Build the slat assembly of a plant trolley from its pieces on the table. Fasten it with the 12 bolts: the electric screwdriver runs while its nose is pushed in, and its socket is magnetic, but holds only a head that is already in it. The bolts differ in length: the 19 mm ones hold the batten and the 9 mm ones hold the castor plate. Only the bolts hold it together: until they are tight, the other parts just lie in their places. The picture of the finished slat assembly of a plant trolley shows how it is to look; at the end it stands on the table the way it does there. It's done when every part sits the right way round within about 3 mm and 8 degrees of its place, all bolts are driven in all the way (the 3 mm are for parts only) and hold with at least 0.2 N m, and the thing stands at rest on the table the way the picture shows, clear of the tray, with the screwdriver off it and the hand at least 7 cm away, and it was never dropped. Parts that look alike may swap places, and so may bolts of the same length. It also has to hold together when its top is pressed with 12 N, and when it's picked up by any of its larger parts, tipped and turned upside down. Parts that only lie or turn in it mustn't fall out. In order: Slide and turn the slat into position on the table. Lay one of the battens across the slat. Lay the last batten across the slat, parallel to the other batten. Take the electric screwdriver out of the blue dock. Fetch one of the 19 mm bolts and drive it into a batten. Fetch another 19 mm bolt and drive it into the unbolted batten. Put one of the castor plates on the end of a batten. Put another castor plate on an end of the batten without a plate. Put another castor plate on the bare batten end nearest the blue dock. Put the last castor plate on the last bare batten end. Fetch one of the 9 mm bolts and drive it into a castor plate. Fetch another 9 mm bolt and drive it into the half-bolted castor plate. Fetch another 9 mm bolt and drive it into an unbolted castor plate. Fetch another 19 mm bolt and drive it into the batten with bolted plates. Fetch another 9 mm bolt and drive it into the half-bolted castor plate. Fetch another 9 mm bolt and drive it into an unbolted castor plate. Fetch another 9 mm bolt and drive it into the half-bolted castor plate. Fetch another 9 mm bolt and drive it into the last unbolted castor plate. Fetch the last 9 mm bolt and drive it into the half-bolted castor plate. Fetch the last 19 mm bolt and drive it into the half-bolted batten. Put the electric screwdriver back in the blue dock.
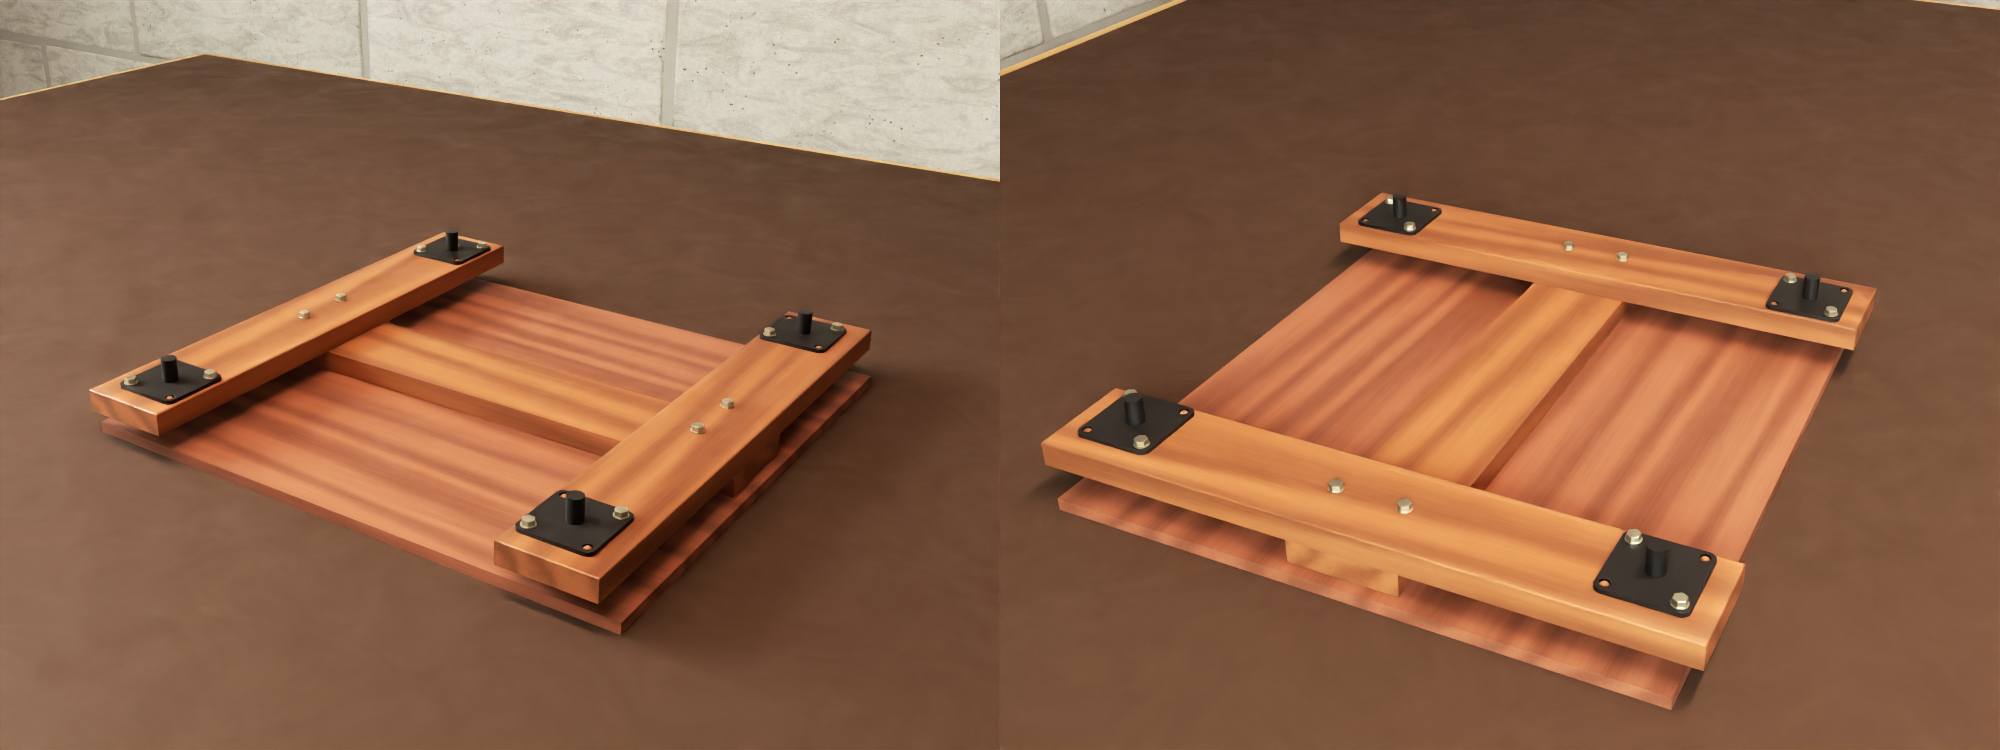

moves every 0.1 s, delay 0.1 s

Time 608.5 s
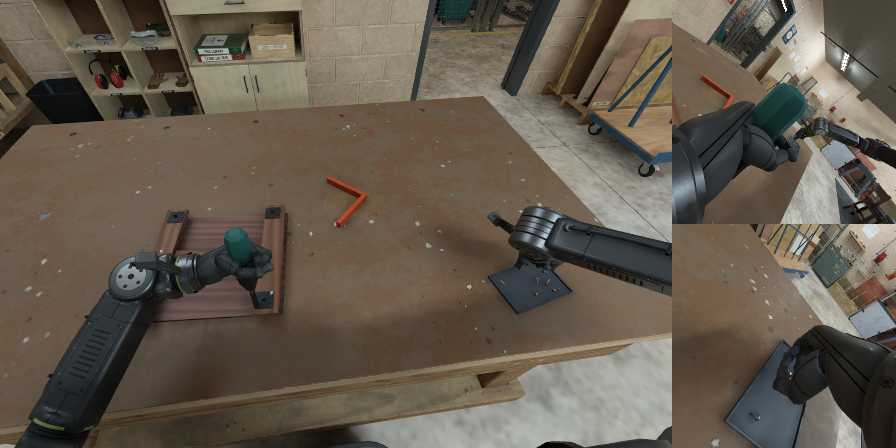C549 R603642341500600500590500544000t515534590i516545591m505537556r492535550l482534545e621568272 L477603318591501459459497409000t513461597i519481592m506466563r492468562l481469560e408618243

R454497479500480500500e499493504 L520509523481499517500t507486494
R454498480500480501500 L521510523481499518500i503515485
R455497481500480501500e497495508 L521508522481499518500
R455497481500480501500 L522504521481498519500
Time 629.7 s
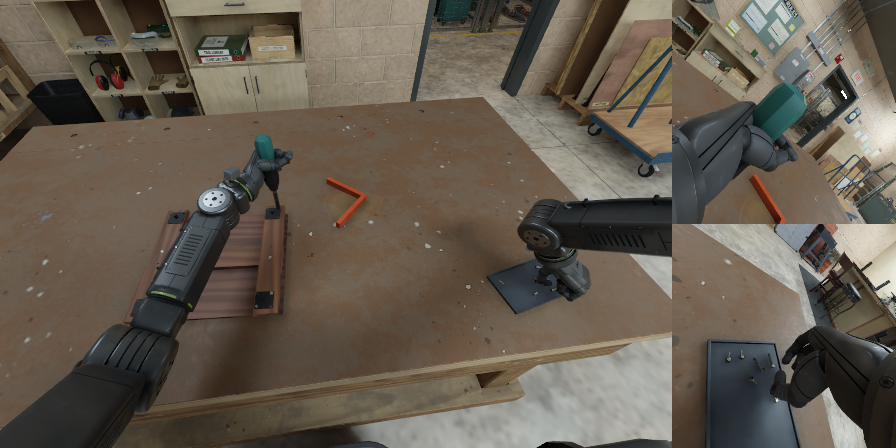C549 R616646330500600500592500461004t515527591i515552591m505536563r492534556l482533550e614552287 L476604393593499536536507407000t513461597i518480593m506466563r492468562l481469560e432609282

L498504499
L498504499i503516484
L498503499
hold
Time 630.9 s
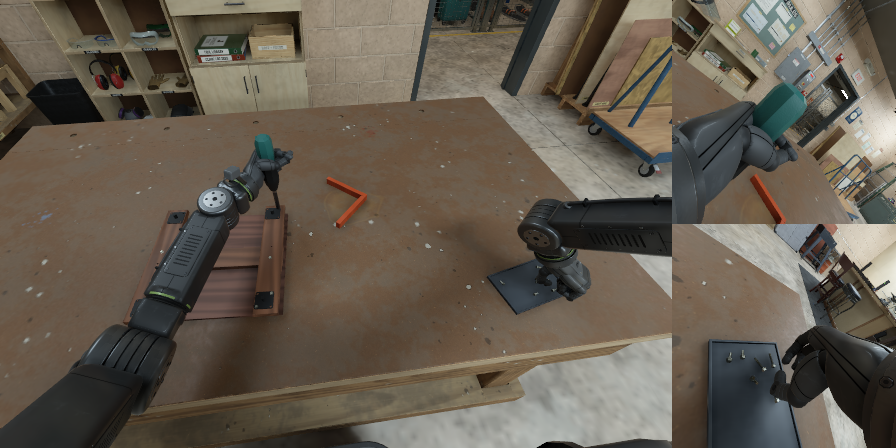C549 R616646330500600500592500461004t515527591i515552591m505536563r492534556l482533550e614552286 L477603393593499536536507407000t513461597i518480593m506466563r492468562l481469560e431609282

L499503500
Li503517482
L498503500i503516484
hold
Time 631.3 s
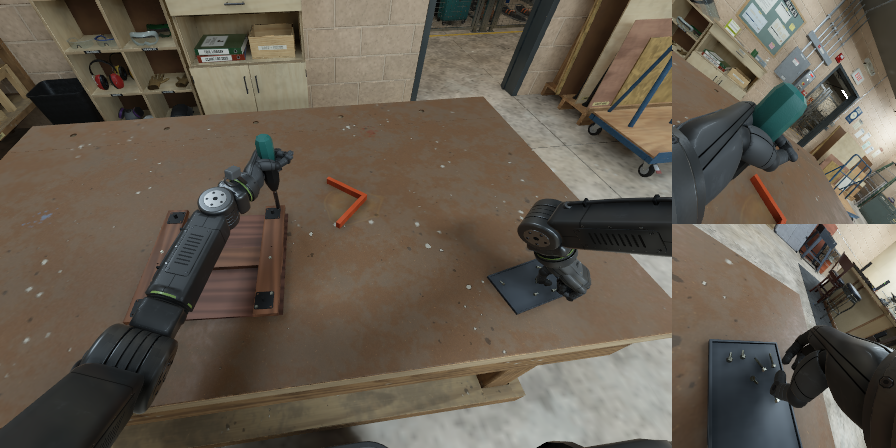C549 R616646330500600500592500461004t515527591i515552591m505536563r492534556l482533550e614552286 L477604393593499536536507407000t514462597i519480592m506466563r492468562l481469560e432609282

L497503499i504517482
hold
L497503498
hold
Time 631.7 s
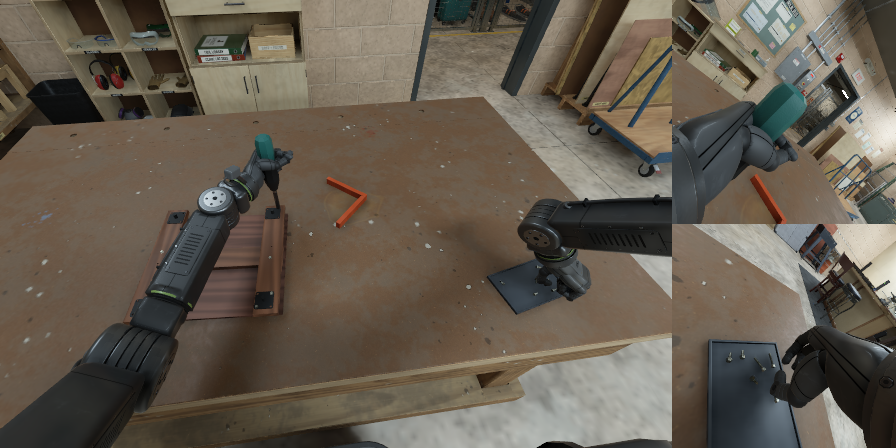C549 R616646330500600500592500461004t515527591i515552591m505536563r492534556l482533550e614552286 L476604393593499536536507407000t514462597i519480593m506466563r492468562l481469560e432609282

L497503497i503517482
hold
L498503496
L499503496
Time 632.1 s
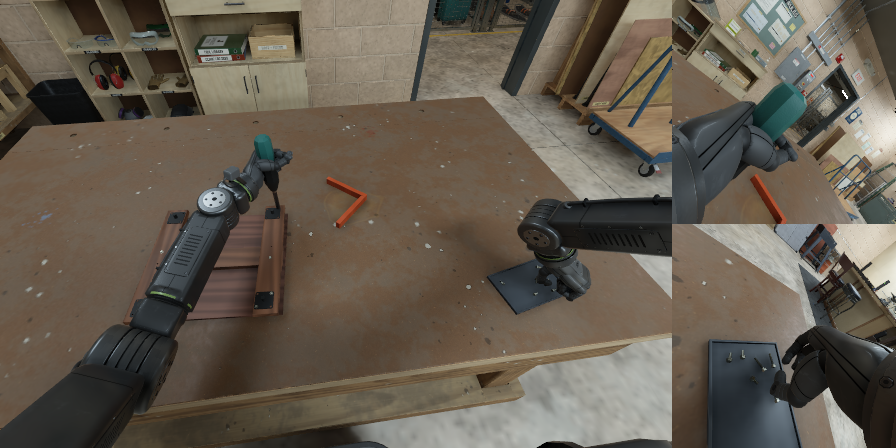C549 R616646330500600500592500461004t515527591i515552591m505536563r492534556l482533550e614552286 L476604393593498536536507407000t513462597i518480592m506466563r492468562l481469560e431609282

hold
hold
hold
Li503516483
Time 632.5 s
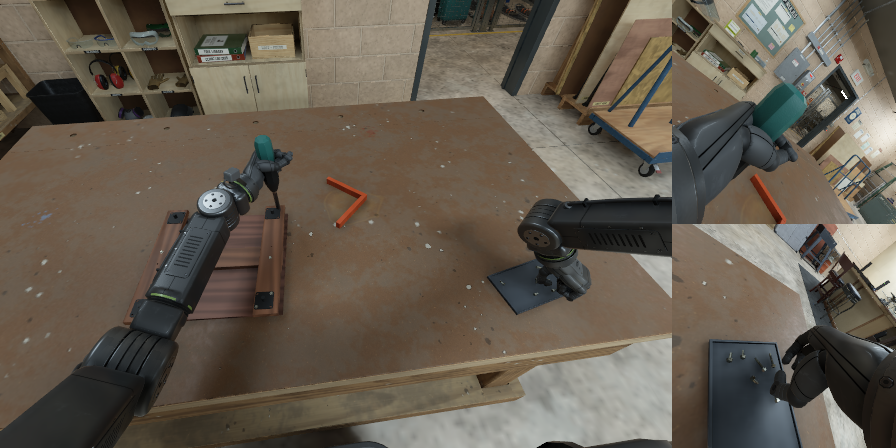C549 R616646330500600500592500461004t515527591i515552591m505536563r492534556l482533550e614552286 L476604392593498536536508407000t513462597i519481592m506466563r492468562l481469560e432609281

hold
hold
hold
L499503498
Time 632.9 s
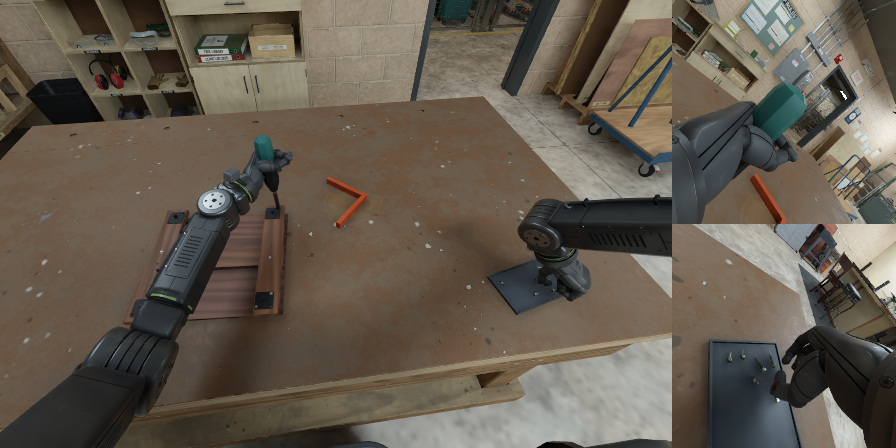C549 R616646330500600500592500461004t515527591i515552591m505536563r492534556l482533550e614552286 L476604392593498536536508407000t513462597i519480592m506466563r492468562l481469560e432610281

L500503499
L500504500
Li503516484
L499505500
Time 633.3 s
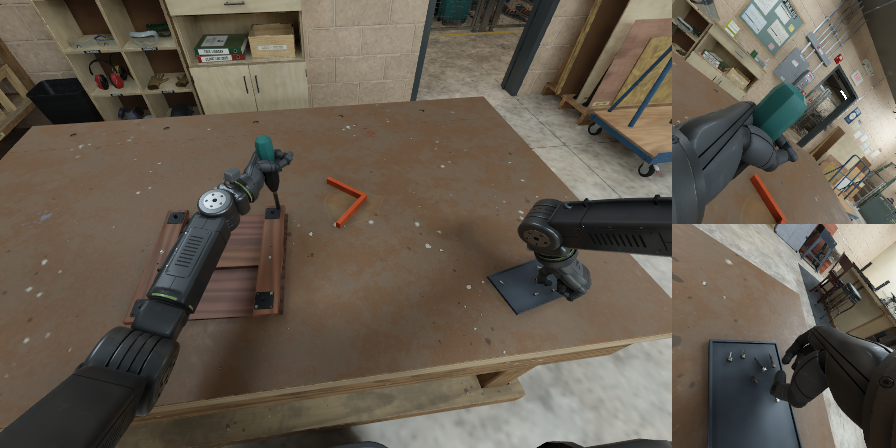C549 R616646330500600500592500461004t515527591i515552591m505536563r492534556l482533550e614552286 L477604393593498536536508407000t513462597i519481592m506466563r492468562l481469560e432609281

hold
Li504517481
hold
hold
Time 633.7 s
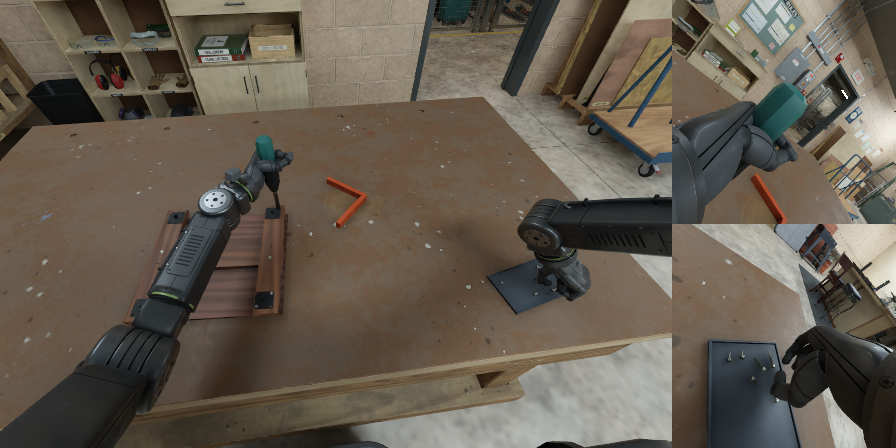C549 R616646330500600500592500461004t515527591i515552591m505536563r492534556l482533550e614552287 L477604393593499536536508407000t513462597i519480592m506466563r492468562l481469560e432609282

Li503516484
Li503515485
hold
Li504517482
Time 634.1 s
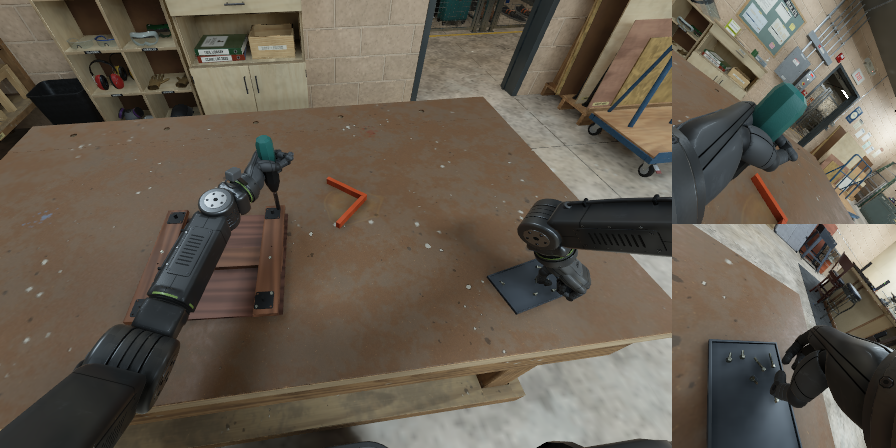C549 R616646330500600500592500461004t515527591i515552591m505536563r492534556l482533550e614552287 L477605393593499536536507407000t513462597i518480593m506466563r492468562l481469560e432609282

hold
hold
Le520507497
hold
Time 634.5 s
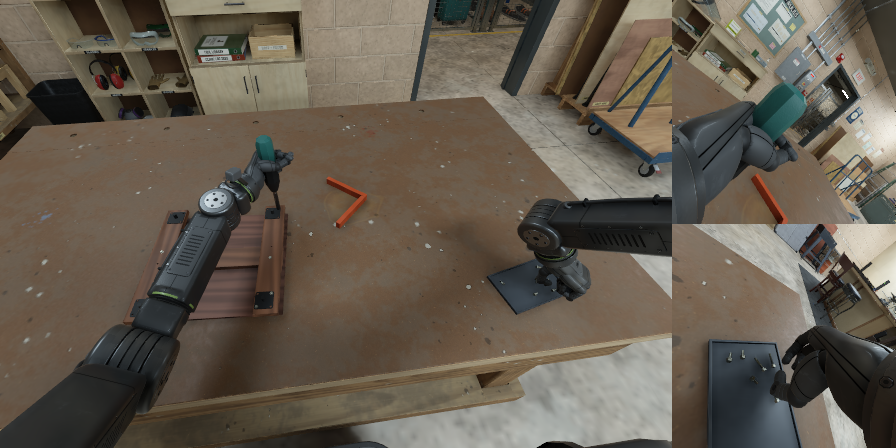C549 R616646330500600500592500461004t515527591i515552591m505536563r492534556l482533550e614552286 L477605393593499537537507407000t514462597i519480592m506466563r492468562l481469560e432609282

L499504497i503516483
hold
L499504498
hold
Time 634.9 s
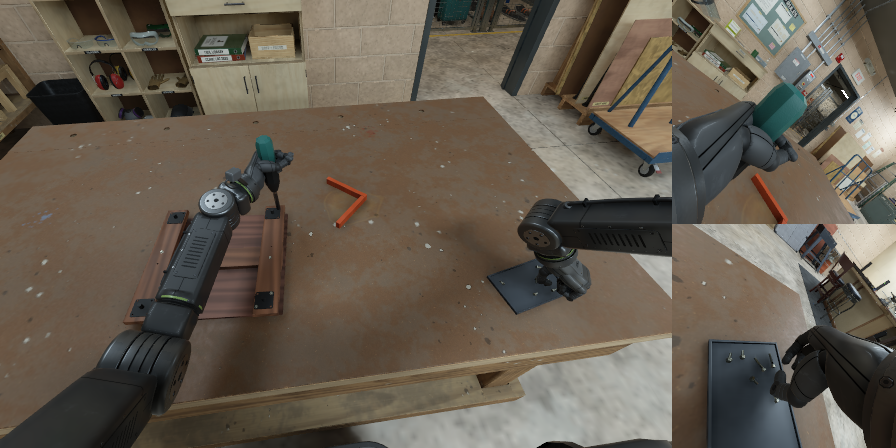C549 R616646330500600500592500461004t515527591i515552591m505536563r492534556l482533550e614552286 L477605393593499536536508407000t514462597i519480592m506466563r492468562l481469560e436611281

hold
hold
Li503516484
hold
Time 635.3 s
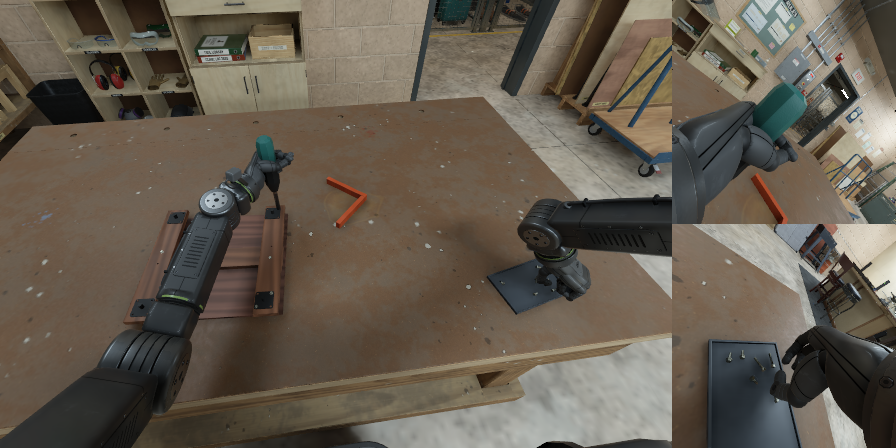C549 R616646330500600500592500461004t515527591i515552591m505536563r492534556l482533550e614552287 L477605393593499536536508407000t514462597i519481592m506466563r492468562l481469560e436610281

hold
Li504517482
hold
hold
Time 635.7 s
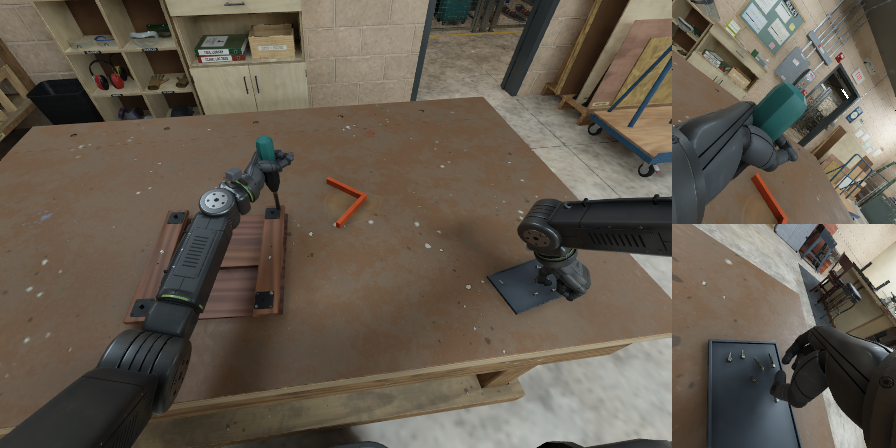C549 R616646330500600500592500461004t515527591i515552591m505536563r492534556l482533550e614552287 L477605393593499536536508407000t514462597i518480593m506466563r492468562l481469560e436610281

hold
Le515504498
Li503516483
hold
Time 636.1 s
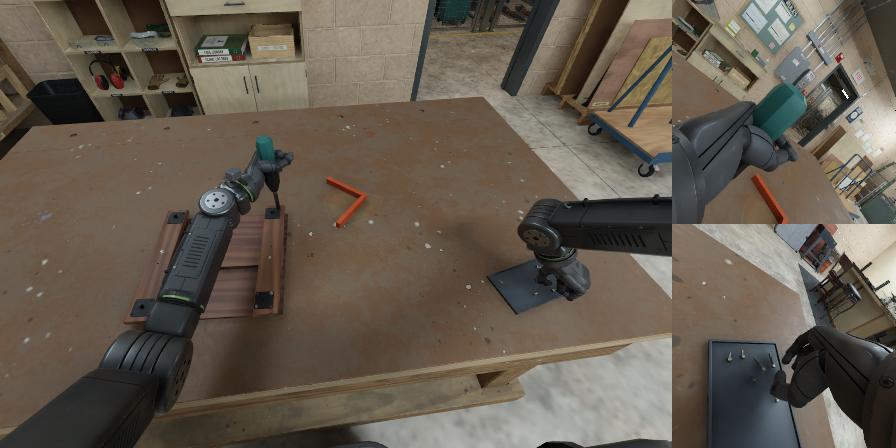C549 R616646330500600500592500461004t515527591i515552591m505536563r492534556l482533550e614552287 L477605393593499536536508407000t514462597i519480592m506466563r492468562l481469560e437611281

hold
hold
hold
hold
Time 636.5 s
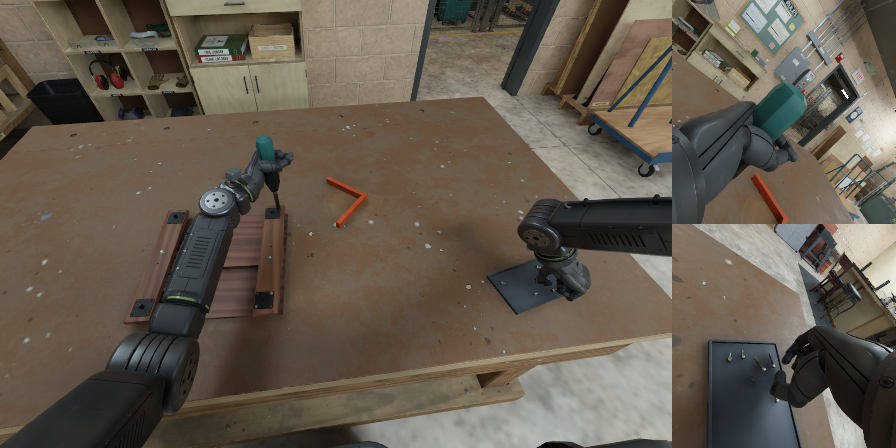C549 R616646330500600500592500461004t515527591i515552591m505536563r492534556l482533550e614552287 L477605393593499536536508407000t514462597i519480592m506466563r492468562l481469560e439611281

Li503516484
hold
R500500501
R501504505 Li504517482
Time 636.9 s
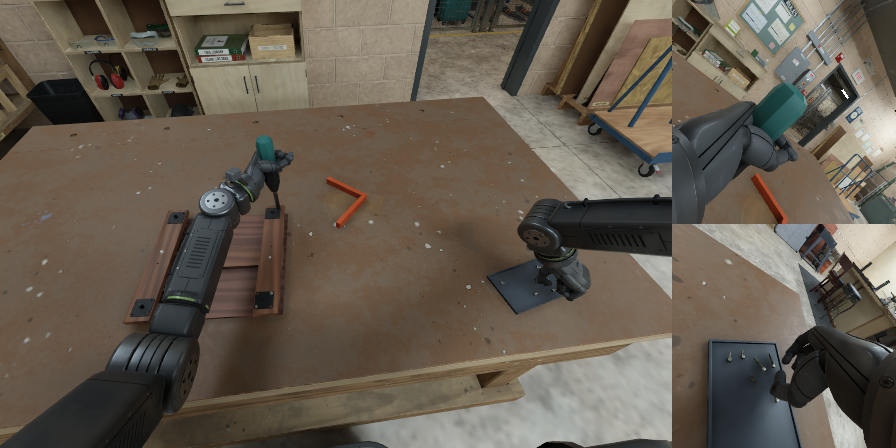C549 R616646330500600500592500461004t515527591i515552591m505536563r492534556l482533550e614552287 L477605393593499536536508407000t513462597i518480593m506466563r492468562l481469560e439611281

R502508510
R503511512
R502511511
R501511507
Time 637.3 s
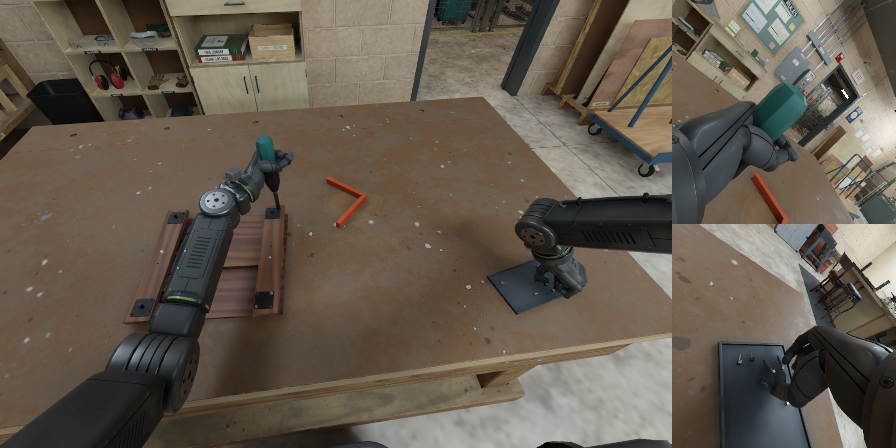C549 R617648333500600500592500461004t515527591i515552591m505536563r492534556l482533550e612553289 L477605393593499536536508407000t514462597i519480592m506466563r492468562l481469560e439611281

R500509504 Li503516483
R499506501
R499503500
hold
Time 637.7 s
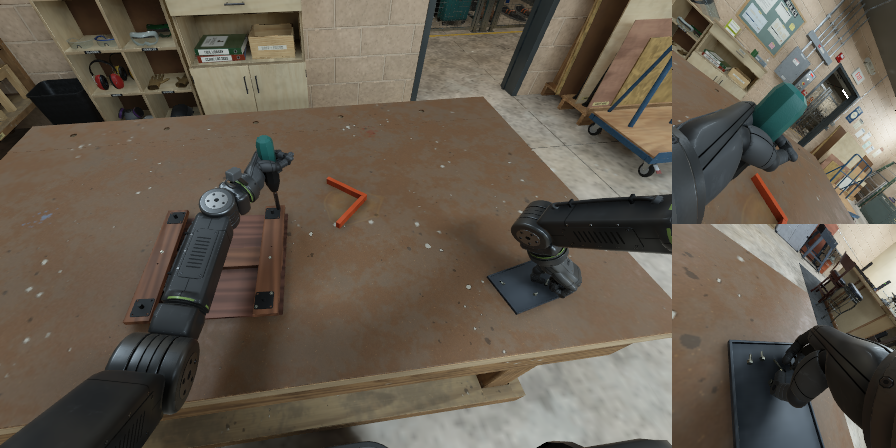C549 R617651334500600500592500461004t515527591i515552591m505536563r492534556l482533550e610555291 L477605393593499536536508407000t514462597i519480592m506466563r492468562l481469560e439611281

hold
hold
Ri499499501 Li503516484
L499505498
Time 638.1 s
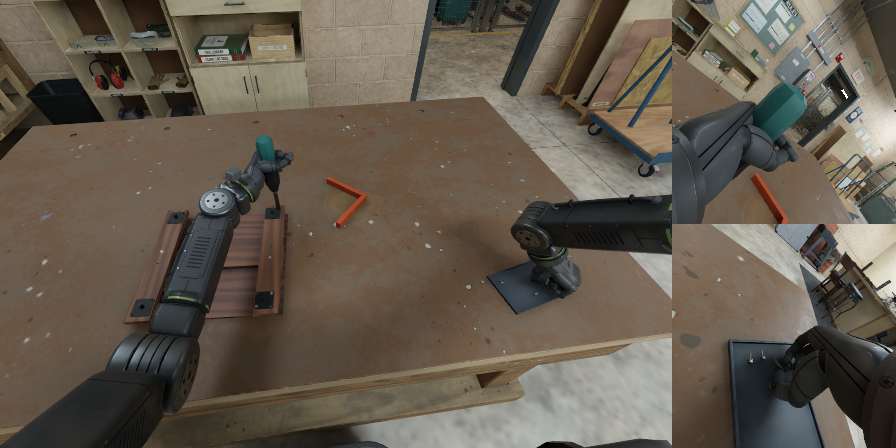C549 R617651334500600500592500461004t515527591i515552591m505536563r492534556l482533550e610555291 L477605393593499536536508407000t514462597i519481592m506466563r492468562l481469560e439611281

hold
Li504517482
hold
hold
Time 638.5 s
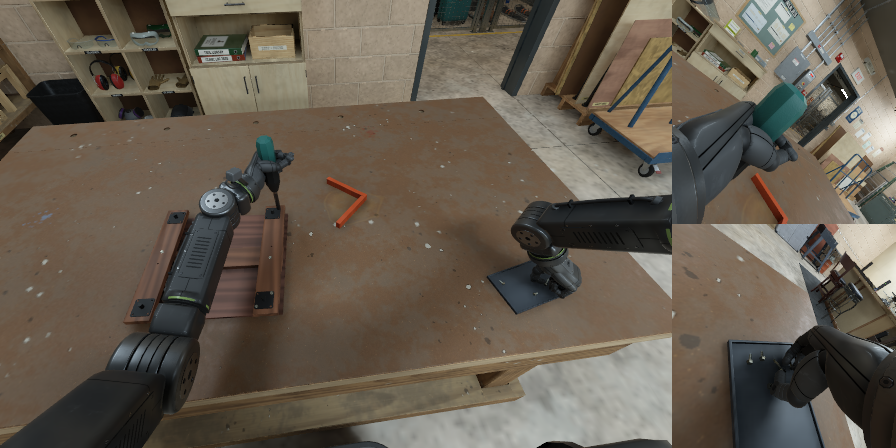C549 R617651334500600500592500461004t515527591i515551592m505536563r492534556l482533550e610555292 L477605393593499536536508407000t514462597i518480593m506466563r492468562l481469560e439611281

Ri500501500
Rt500502500i500499500
Rt500502499i500498499m500500499r500500499 Li503516483
Rt500504498i501496498m500500498r500500498l500500498 L498504498
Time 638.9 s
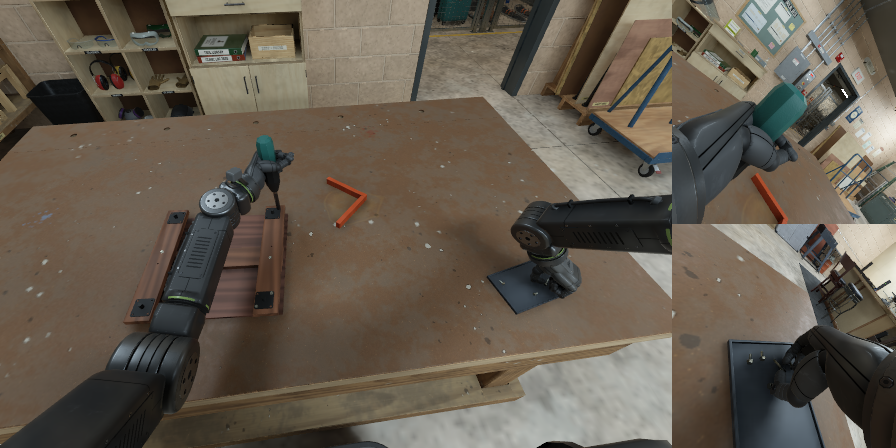C549 R617651334500600500592500461003t515528591i515551591m505536563r492534556l482533550e610555292 L477605393593499536536508407000t514462597i519480592m506466563r492468562l481469560e439611281

Rt500505497i501494497m500500497r500500497
Ri501495498m500500497l501500498
Rt500503499m500500497r500500498l501500498
Rt500502500i500498500m500500497r500500498
